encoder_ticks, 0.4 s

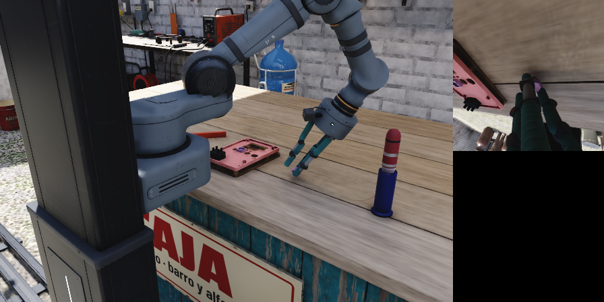R joints 1 35 48 103 -2 69 -90, 455 -84 798, -23 48 -85, 32 -79 -53, 28. Torso joints 690. Base. Camera -362 -597 1242, 67 63 -38, 68 -73 -2
2063,2442,2591,3225,2026,2836,1022,28,690,0,0,2048

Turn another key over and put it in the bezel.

2231,2277,2818,2981,1959,3207,835,20,690,0,0,2048
